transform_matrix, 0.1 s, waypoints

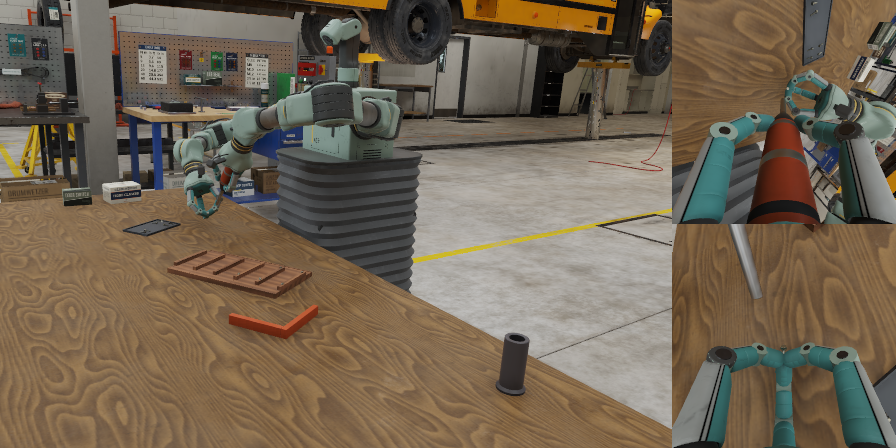R 445 -122 41, 0 65 -76, 78 -48 -41, 0, tips 0 -9 132, 7 4 132, -6 3 131. L 433 -4 173, 1 -65 -76, 75 -50 44, 25, tips 0 21 145, 18 -10 145, -18 -10 145. Base. Camera 1074 1505 502, -54 -80 -27, -83 55 4
right matrix: 0.628 0.778 0.000 0.445 0.593 -0.479 0.647 -0.122 0.504 -0.407 -0.762 0.041; gripper: 0.000; thumb: 0.000 -0.009 0.132; index: 0.007 0.004 0.132; middle: -0.006 0.003 0.131
left matrix: 0.664 0.748 0.015 0.433 0.573 -0.496 -0.653 -0.004 -0.481 0.442 -0.758 0.173; gripper: 0.025; thumb: 0.000 0.021 0.145; index: 0.018 -0.010 0.145; middle: -0.018 -0.010 0.145
base: 0.000 0.000 0.000

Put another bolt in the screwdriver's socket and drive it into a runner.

right matrix: 0.510 0.860 -0.006 0.438 0.643 -0.377 0.666 -0.120 0.571 -0.344 -0.746 0.042; thumb: 0.000 -0.007 0.131; index: 0.003 0.002 0.129; middle: -0.003 0.002 0.129
left matrix: 0.674 0.739 0.013 0.430 0.571 -0.510 -0.643 -0.024 -0.468 0.441 -0.766 0.160; gripper: 0.011; thumb: 0.000 -0.005 0.130; index: -0.018 0.010 0.116; middle: 0.020 0.007 0.115
base: 0.000 -0.001 0.000
